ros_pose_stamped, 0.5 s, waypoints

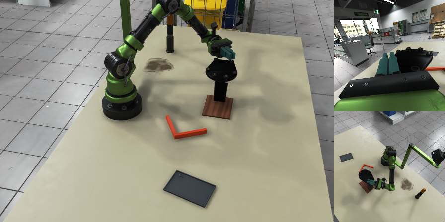R 431 163 224, 56 -83 6, -83 -56 0, 6. Camera 465 -1109 898, -19 77 -61, 97 23 -1
pose: {position: {x: 0.4314, y: 0.1630, z: 0.2240}, orientation: {x: 0.606, y: -0.320, z: 0.643, w: 0.342}}
gripper: {position: 0.0062}

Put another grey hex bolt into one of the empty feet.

pose: {position: {x: 0.4307, y: 0.1618, z: 0.2220}, orientation: {x: 0.590, y: -0.316, z: 0.653, w: 0.354}}
gripper: {position: 0.0054}
